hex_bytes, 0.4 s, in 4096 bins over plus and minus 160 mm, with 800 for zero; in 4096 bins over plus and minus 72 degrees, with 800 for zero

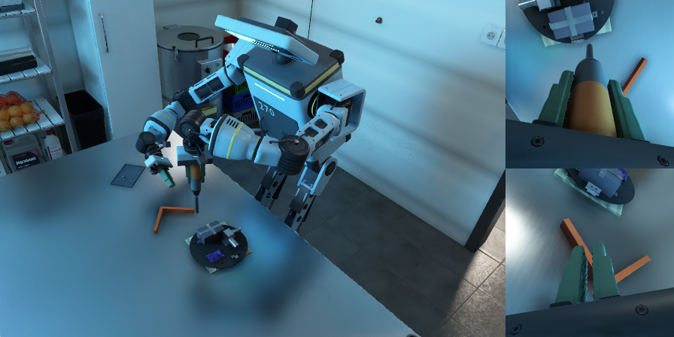R -270 1019 1240, 57 45 -69, -37 -60 -70, 8. L -147 843 1058, 0 100 0, -98 0 -18, 34. Base. Camera 1113, 3 60 80, 100 -5 0

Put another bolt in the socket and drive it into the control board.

67375263494975F42CEB5C546E58AF7FC80595DFFF800800800
